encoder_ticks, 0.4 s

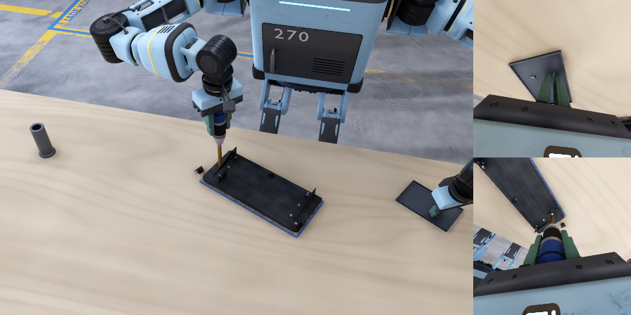R joints 94 46 -72 126 -97 101 -148, 388 -183 203, -1 -1 -100, 72 -70 0, 35. L joints 83 69 -90 99 89 -73 -121, 380 397 22, -23 -13 -97, 50 -87 0, 8. Torso joints 447. Base. Camera 1185 43 959, -67 -15 -72, -23 97 1
3119,2569,1225,3478,949,3203,360,35,2998,2835,1026,3180,3056,1212,666,8,447,0,0,2048

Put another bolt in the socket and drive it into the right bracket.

3120,2569,1226,3478,950,3203,360,25,2993,2833,1025,3177,3054,1217,666,18,448,0,0,2048
